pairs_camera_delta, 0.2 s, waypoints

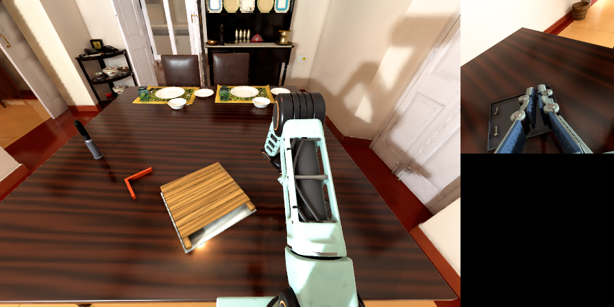R 341 212 707, 61 79 -5, -65 46 -61, 6. Base. Camera 688, 0 -76 -66

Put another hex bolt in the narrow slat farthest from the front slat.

position x=-42 y=-18 z=+6 rotation rx=+2.0 ry=-10.5 rz=+7.5 grip=-6 | base forward=+0 left=+0 turn_left=+0.0
